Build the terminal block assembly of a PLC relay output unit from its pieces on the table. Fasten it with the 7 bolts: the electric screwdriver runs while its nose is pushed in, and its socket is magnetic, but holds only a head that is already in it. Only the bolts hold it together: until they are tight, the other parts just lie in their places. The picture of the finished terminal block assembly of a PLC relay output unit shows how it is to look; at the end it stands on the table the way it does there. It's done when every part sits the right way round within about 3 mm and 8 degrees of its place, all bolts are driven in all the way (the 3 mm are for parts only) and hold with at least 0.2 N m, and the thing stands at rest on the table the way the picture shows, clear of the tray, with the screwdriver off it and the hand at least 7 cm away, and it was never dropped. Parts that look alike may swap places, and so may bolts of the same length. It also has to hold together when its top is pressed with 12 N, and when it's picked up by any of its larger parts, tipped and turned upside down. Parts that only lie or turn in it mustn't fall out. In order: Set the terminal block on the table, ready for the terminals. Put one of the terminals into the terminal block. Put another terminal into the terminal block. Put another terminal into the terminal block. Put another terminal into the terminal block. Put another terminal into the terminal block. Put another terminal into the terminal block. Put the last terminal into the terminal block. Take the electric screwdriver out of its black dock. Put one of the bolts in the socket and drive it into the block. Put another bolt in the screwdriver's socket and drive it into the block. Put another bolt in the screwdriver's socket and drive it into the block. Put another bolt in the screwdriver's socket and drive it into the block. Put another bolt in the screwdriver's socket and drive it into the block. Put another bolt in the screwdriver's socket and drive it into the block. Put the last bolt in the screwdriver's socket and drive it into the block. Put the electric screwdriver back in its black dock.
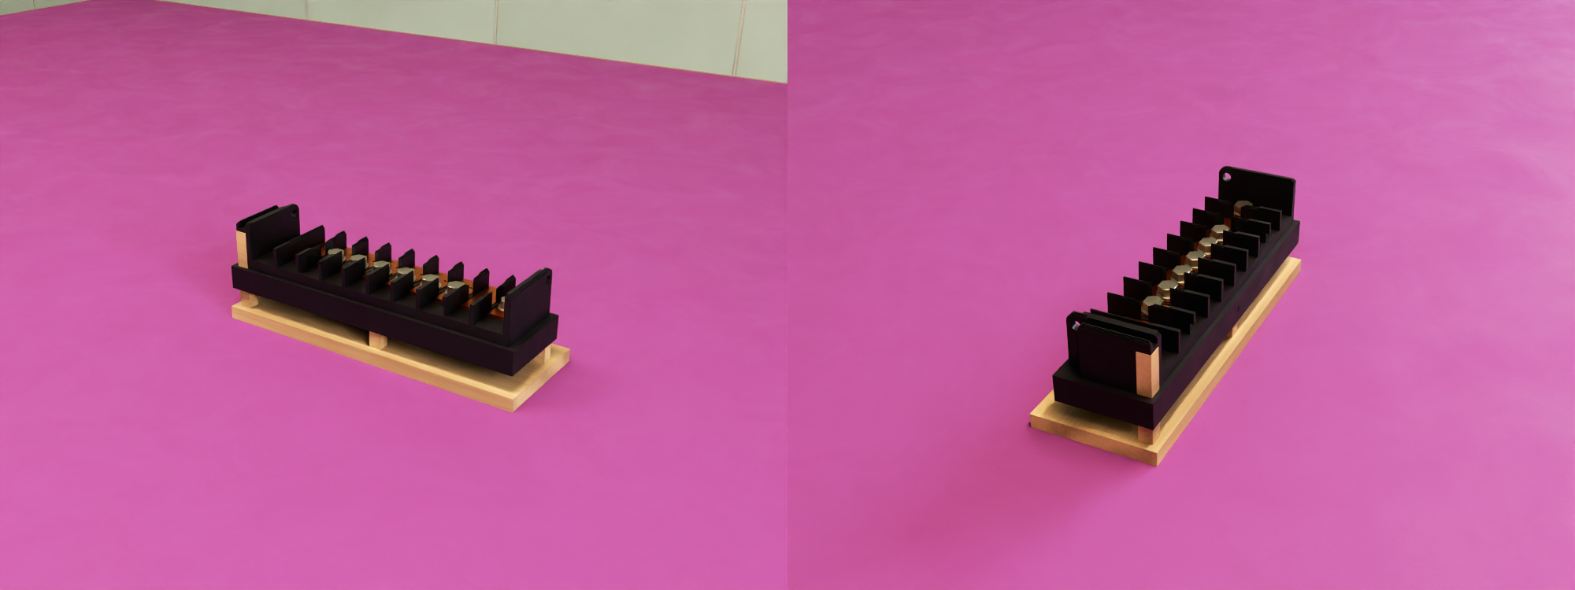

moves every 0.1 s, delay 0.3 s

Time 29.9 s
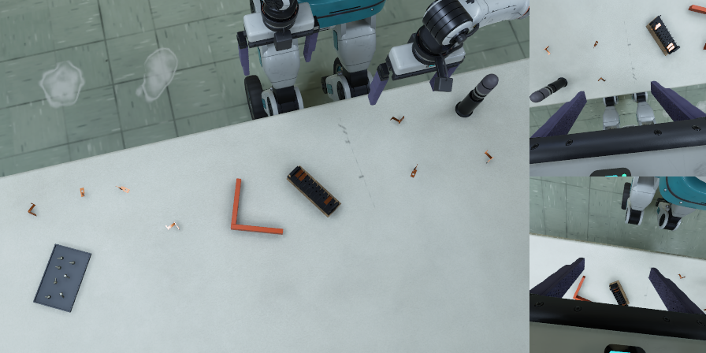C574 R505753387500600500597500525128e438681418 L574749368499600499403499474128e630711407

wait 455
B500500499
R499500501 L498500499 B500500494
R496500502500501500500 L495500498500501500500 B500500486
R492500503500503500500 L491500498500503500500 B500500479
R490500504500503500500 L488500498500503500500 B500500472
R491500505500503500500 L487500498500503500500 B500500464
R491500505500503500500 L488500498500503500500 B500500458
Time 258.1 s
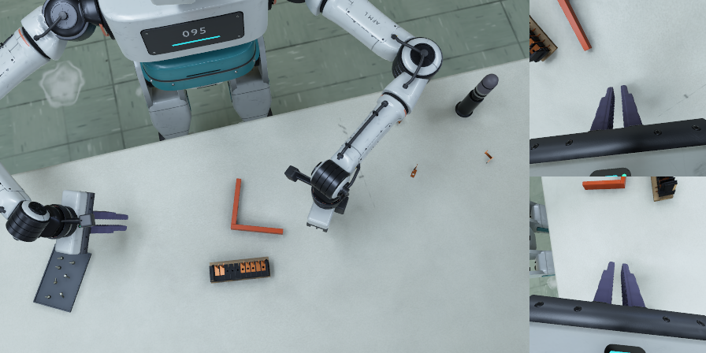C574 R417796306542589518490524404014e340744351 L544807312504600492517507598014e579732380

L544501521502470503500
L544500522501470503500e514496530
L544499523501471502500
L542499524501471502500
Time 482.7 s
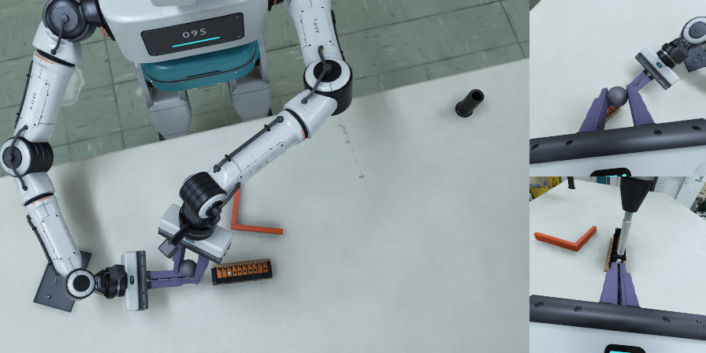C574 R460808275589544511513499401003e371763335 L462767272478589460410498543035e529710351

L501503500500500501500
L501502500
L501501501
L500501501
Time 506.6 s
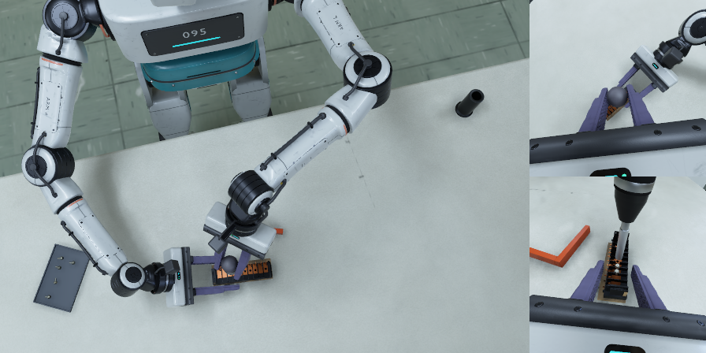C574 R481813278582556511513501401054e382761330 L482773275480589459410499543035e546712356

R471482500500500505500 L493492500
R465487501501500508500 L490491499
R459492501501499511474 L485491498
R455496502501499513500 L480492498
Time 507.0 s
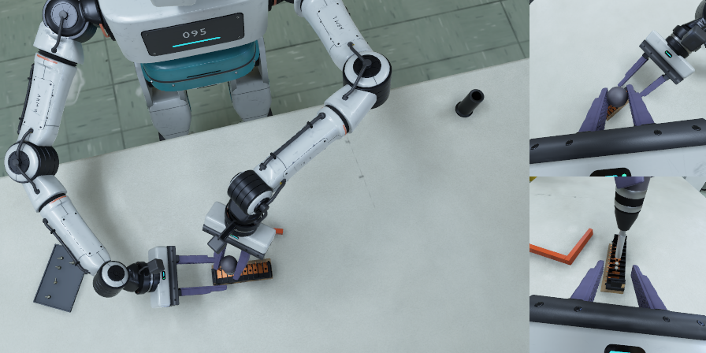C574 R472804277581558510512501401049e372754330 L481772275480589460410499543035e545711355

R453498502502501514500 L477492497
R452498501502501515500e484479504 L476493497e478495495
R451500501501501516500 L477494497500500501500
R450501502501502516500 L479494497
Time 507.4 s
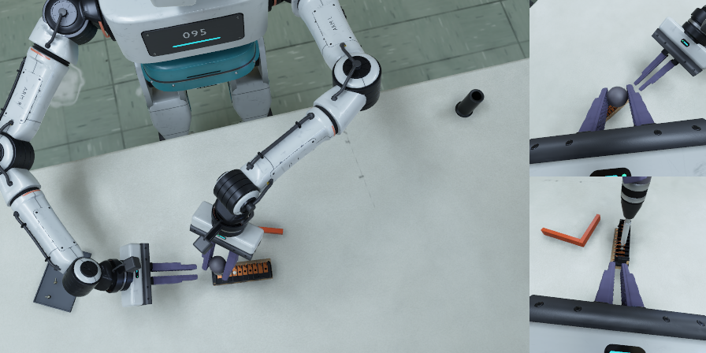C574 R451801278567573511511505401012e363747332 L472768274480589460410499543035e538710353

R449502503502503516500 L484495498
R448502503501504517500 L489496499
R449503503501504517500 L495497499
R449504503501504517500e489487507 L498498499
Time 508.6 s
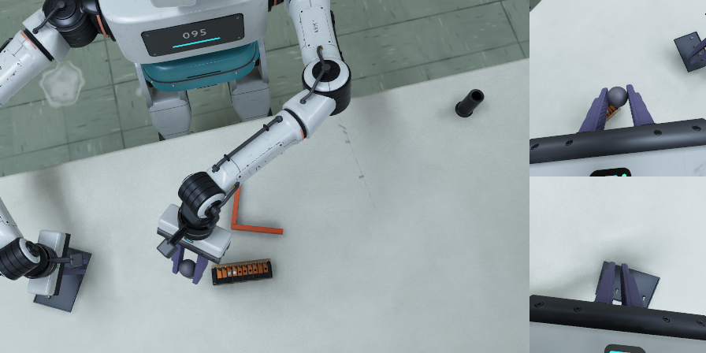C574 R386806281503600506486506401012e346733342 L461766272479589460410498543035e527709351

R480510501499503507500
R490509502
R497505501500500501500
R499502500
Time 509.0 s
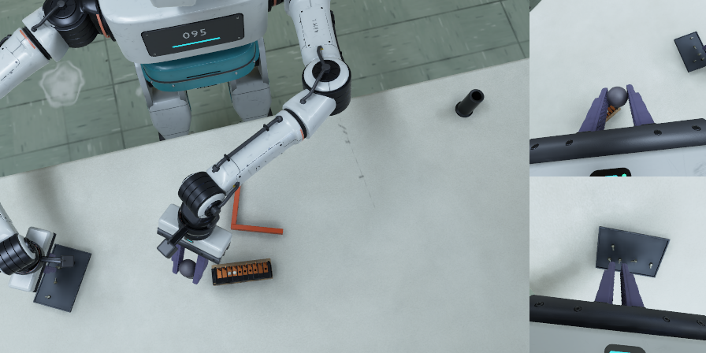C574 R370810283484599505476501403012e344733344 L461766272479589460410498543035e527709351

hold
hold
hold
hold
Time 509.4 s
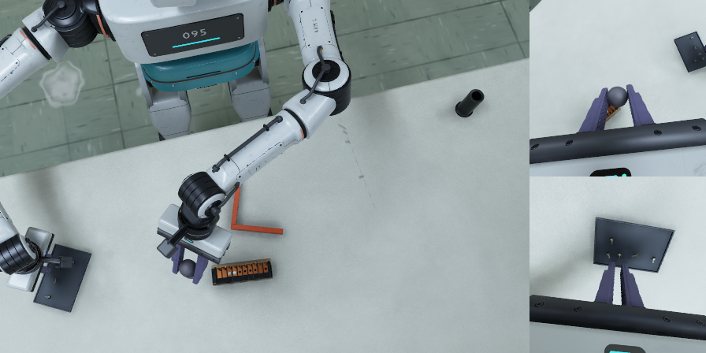C574 R369812283484599505476501403012e344733344 L461766272479589460410498543035e527709351

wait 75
R500501500
R500502500
R500504500
R501506500
R501508500
R501508500
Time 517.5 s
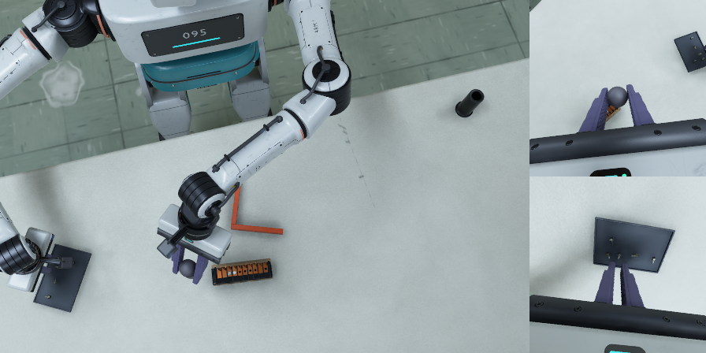C574 R369813283484599505476501403012e344733344 L461766272479589460410498543035e527709351

R501507500
R500505500
R500505500
R500505500500501500500
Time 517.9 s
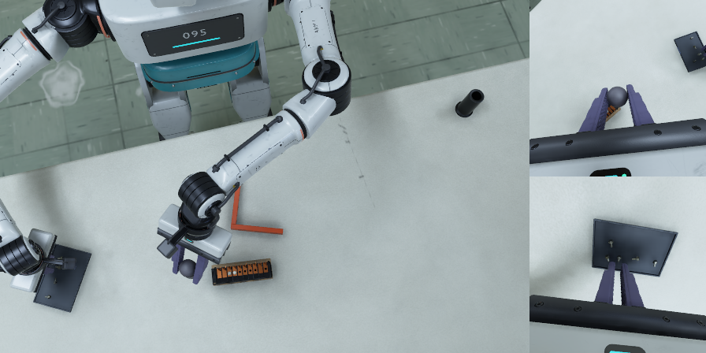C574 R369816283484599505476501403012e345735344 L461766272479589460410498543035e527709351

R500504500
R500502500
R500501500
hold
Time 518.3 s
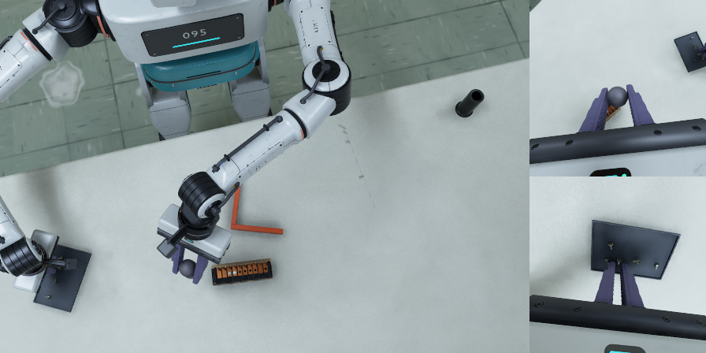C574 R369818283483598505475501403012e345735343 L461766272479589460410498543035e527709351

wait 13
R500500500500500500488
hold
hold
hold
hold
hold
hold
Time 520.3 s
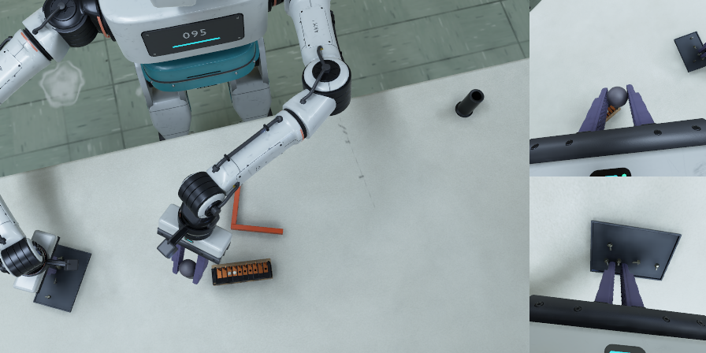C574 R369819282483599505475501403006e345736343 L461766272479589460410498543035e527709351

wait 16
R500498500
R500495500
R504490500500499499500
R510486500501498496500
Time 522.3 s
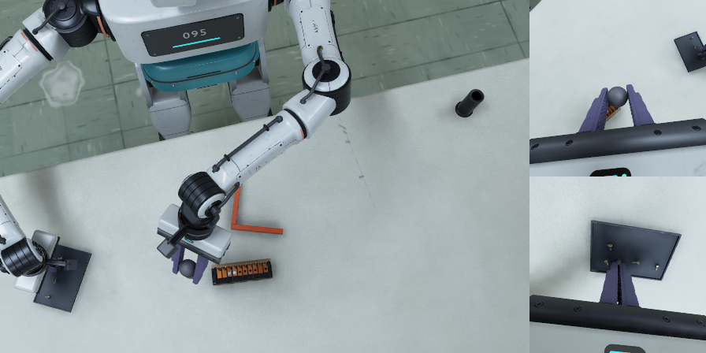C574 R369818283483598505475501403003e345736343 L461766272479589460410498543035e527709351

R520486499503497492500
R532490499504495487500
R543494499504494482500e507500493
R550496498504493478500
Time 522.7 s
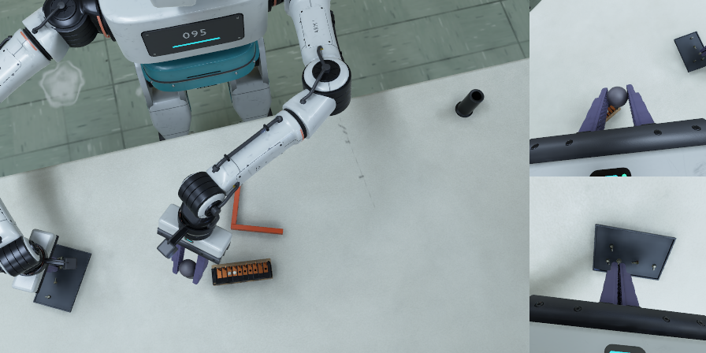C574 R374813282490599507478504403003e345734343 L461766272479589460410498543035e527709351

R552497497504493477500
R553498496503493477500
R553497495501494476500
R553496495500495476500
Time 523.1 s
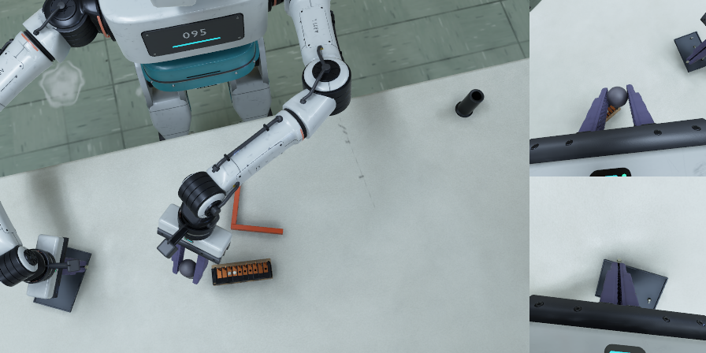C574 R395811281519597514491516402003e349736339 L461766272479589460410498543035e527709351

R552496496499496476500
R553497495498497476500e511516496
R553497494497497476500
R552496493496498476500
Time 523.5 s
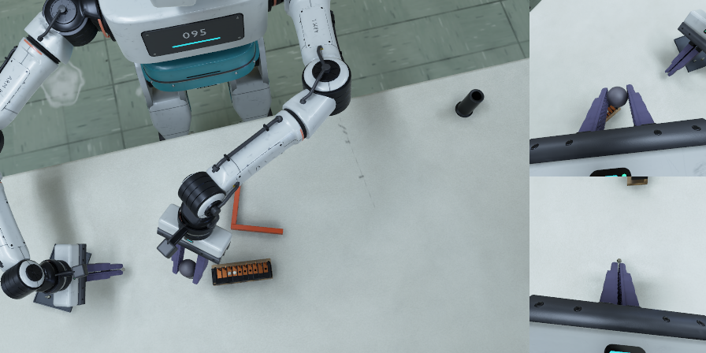C574 R421809279555582518508516402003e355743336 L461766272479589460410498543035e527709351

R551496493495500477500
R548496492495501478500
R543496493496502482500
R536498496497502487500
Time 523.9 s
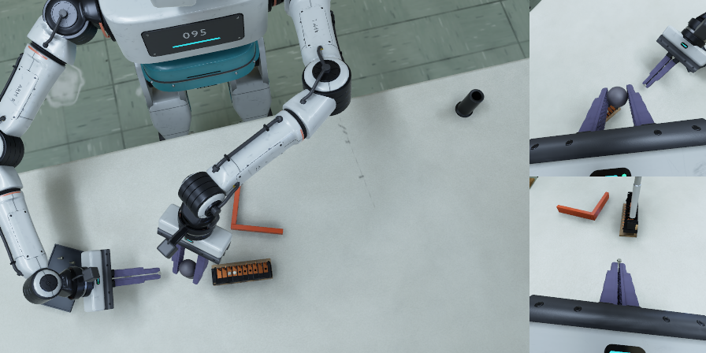C574 R441808277577561516514508401003e362753334 L461766272479589460410498543035e527709351

R528500499498501492500e512508499
R519501501
R510501501
R504501501500500500500
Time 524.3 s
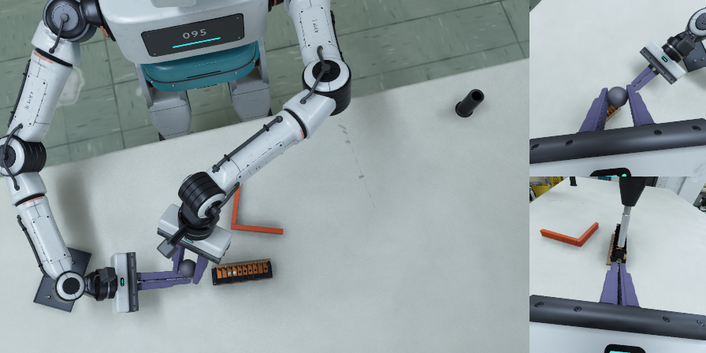C574 R458807275589544512513501401003e370760334 L461766272479589460410498543035e527709351

R501501500
R501500500
R501500501
R500500501
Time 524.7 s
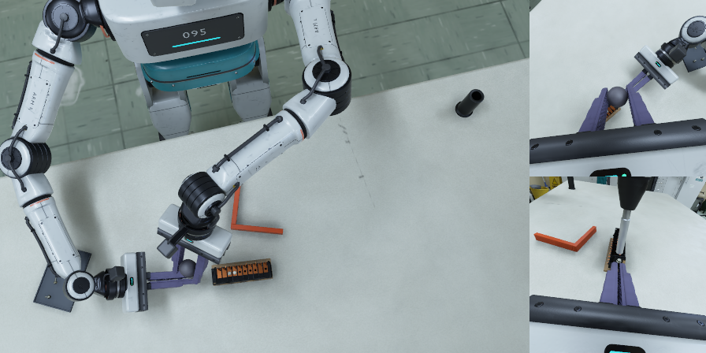C574 R461808275589544512513500401003e371761333 L461766272479589460410498543035e527709351

hold
hold
hold
hold
hold
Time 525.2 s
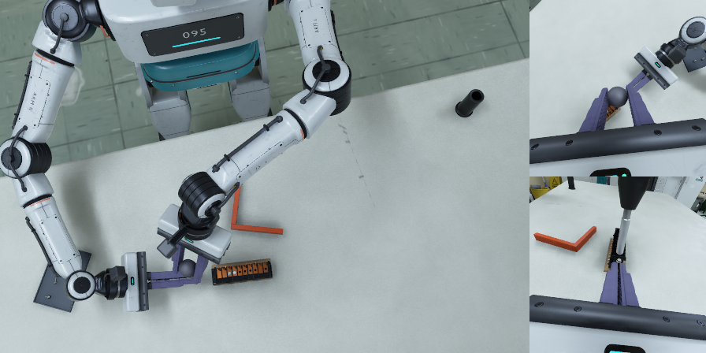C574 R461808275589544512513500401003e371761333 L461766272479589460410498543035e528709351

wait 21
L501500500
L501501500
L502503500500500501500
L502505500
L503506500500500501500
L503505499500500502500
R500499500 L502503499
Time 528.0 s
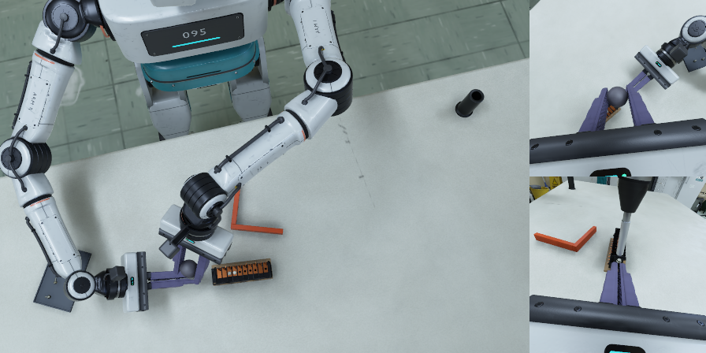C574 R461808275589544512513500401003e371761333 L462768272478589460410497543035e529710351

L501501500
L500501501
L500502500
L501502500
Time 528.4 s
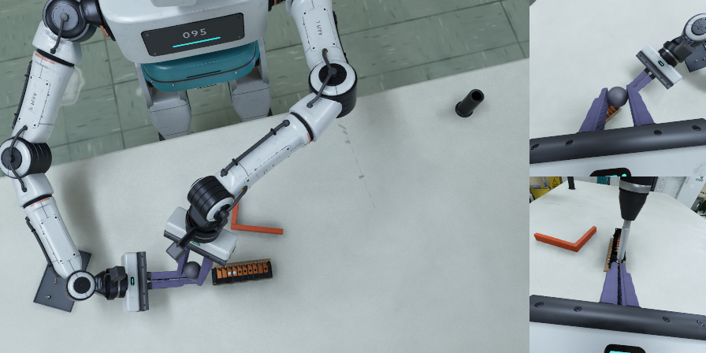C574 R461808275589544512513500401003e371761333 L463770272477588460410496543035e530712351

hold
hold
L500500501
L500501501
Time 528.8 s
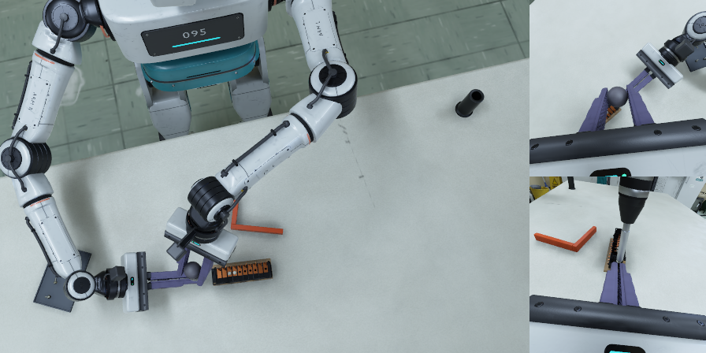C574 R461808275589544512513500401003e371761333 L463770272476588460410496543035e531712351

hold
R500499500 L501502500
L500502500
L499502500
L499503500
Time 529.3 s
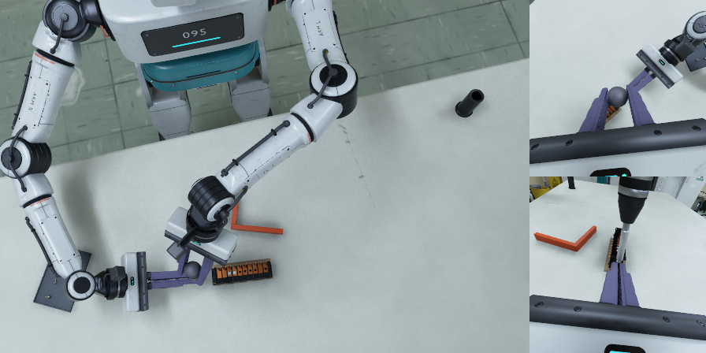C574 R461808275589544512513500401003e371761333 L463771272476588459410496543035e531712351

hold
L500503499
L501503499
L501504500
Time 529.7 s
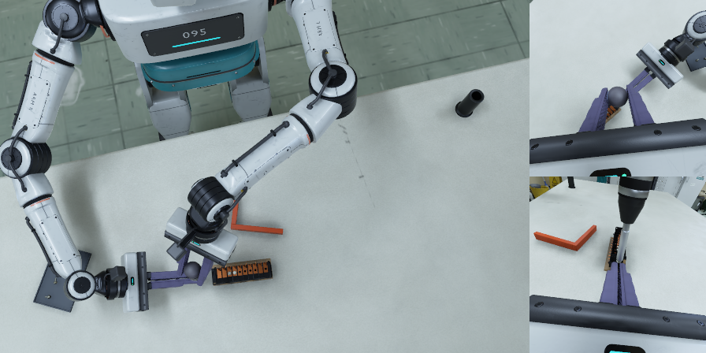C574 R460808275589544512513501401003e371761333 L463771272477588460410496543035e531713351

L500504501
L500504502
L500504501
L500505500
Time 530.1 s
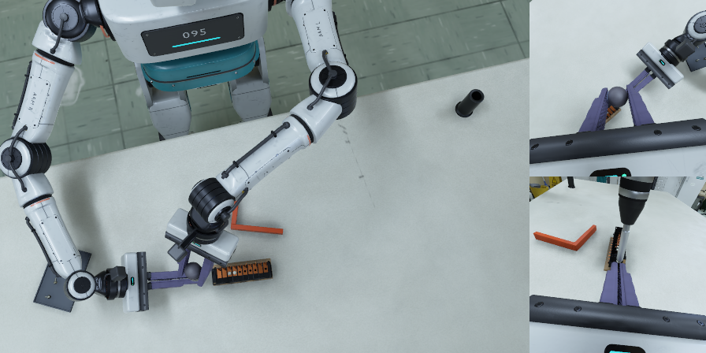C574 R461808275589544512513500401002e371761333 L463772272476588460410495543035e531713351

hold
hold
hold
hold
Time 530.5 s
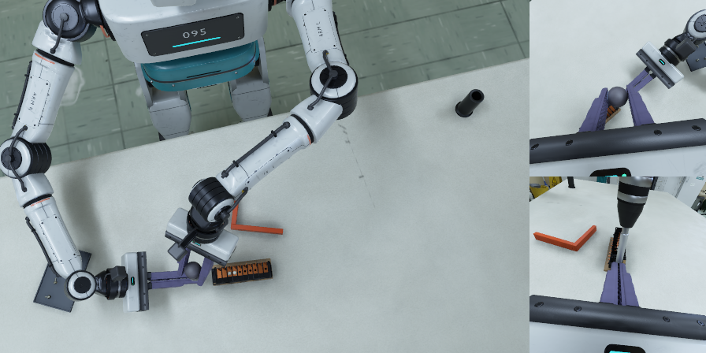C574 R461808275589544512513500401002e371760333 L463772272476588460410495543035e531713351

L500502500
L500501500
L500499500
L500499500
R500499500500500499500 L500499500
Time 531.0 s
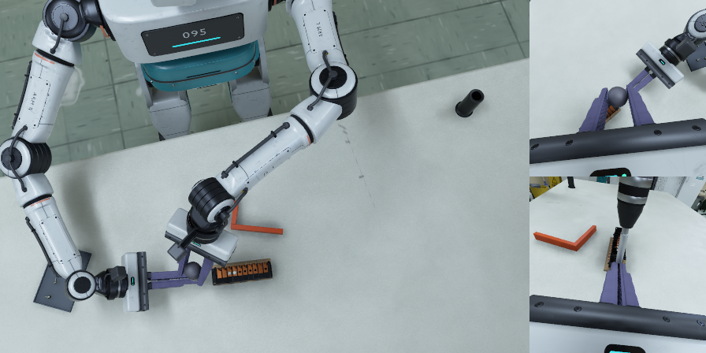C574 R461808275589544512513500401003e371760333 L463772272476588460410496543035e531713351

Le499497500
hold
hold
hold
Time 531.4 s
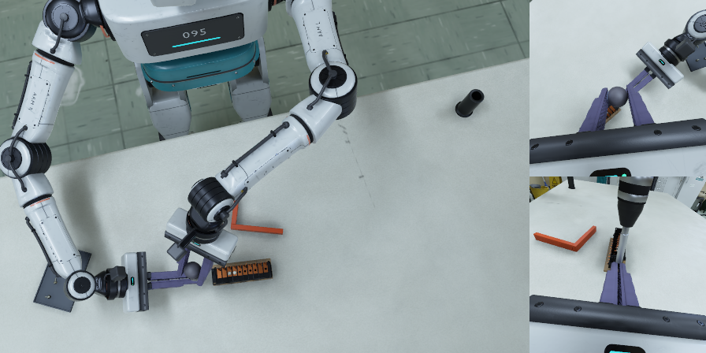C574 R461808275589544512513500401003e371761333 L463772272476588460410496543035e531712351

hold
hold
hold
hold
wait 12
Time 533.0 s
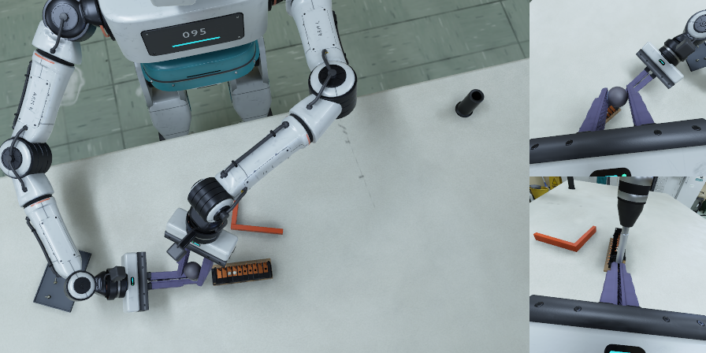C574 R461808275589544512513500401003e371760333 L463772272476588460410496543035e531712351

hold
hold
R500499500500500500514
R500499500500500500509
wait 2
R499501501500500500538
L500497500
R499500501 L500494500
R498499500 L502492501
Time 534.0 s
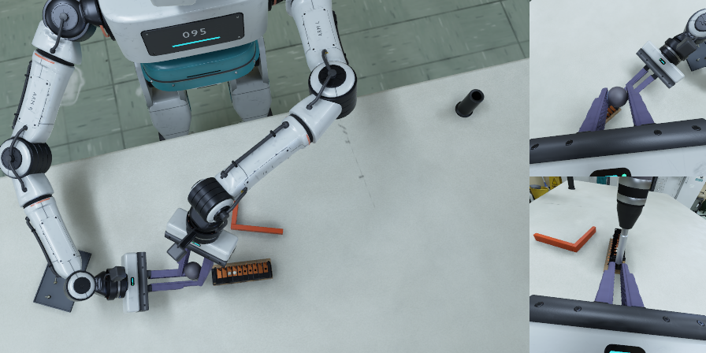C574 R461808275589544512513500401012e371760333 L463772272477589460410496543035e531712351

R500499500 L504492501
R504500500500500501500 L510494502
R510501501499500502500 L517496503
R516501502499500503500 L522498503500500499500
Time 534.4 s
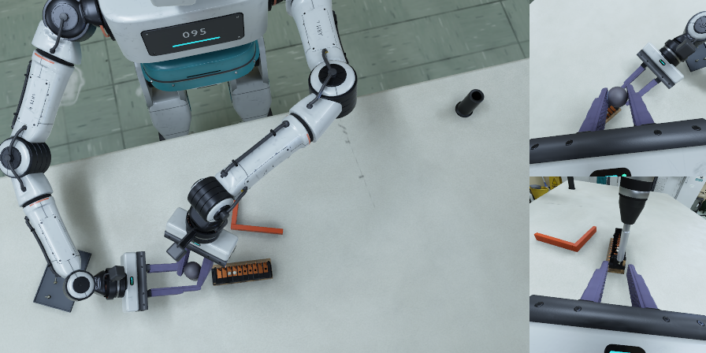C574 R460808275589544512513500401050e371760333 L464769272477588460410496543035e531711351

R519501503500500504500 L525499503
R521502503500500504500 L526501504501500499500e519497507
R523502503499500504500 L526502505501500499500
R523502502499500504500 L524502505500500499500
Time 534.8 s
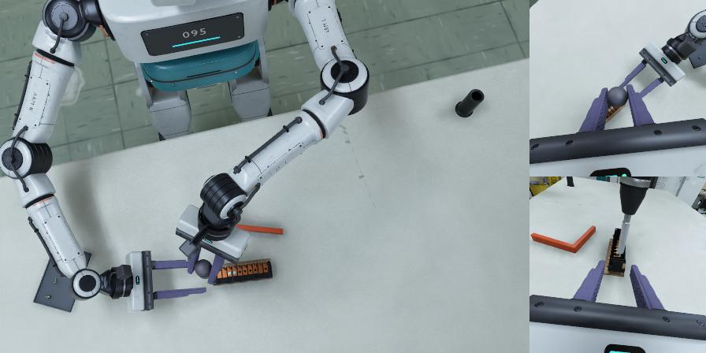C574 R465808276588547512513500401050e373760332 L471769273477589460410497543035e539711353

R522502503500500504500 L520503504500500499500
R520503503500501504500 L514506502
R517505503499500503500 L508507501500500499500
R514507502 L503508501
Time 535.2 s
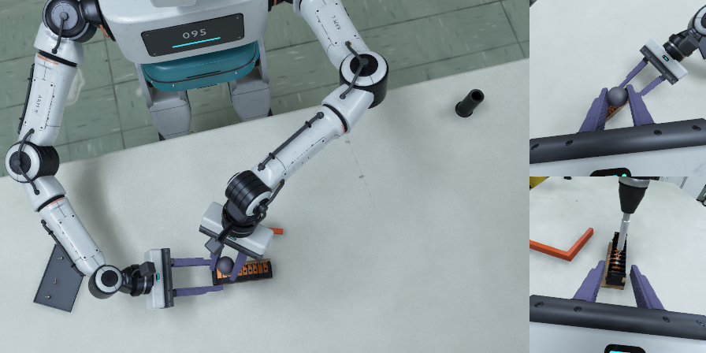C574 R477809277584553512513501401050e378759330 L483770275479589460410498543035e547711356

R511508501500500501495 L500508501
R509508501 L500506500
R507507500 L500503500
R505506501
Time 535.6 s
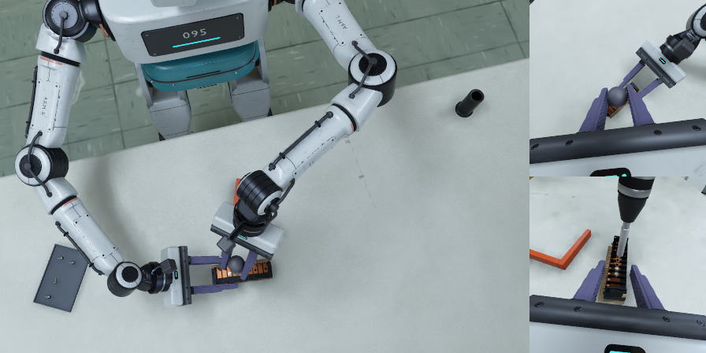C574 R483812278582556511513500401050e383759329 L485774275479589460410499543035e549713357

R504503501
hold
R500501500
R500500500500500500496
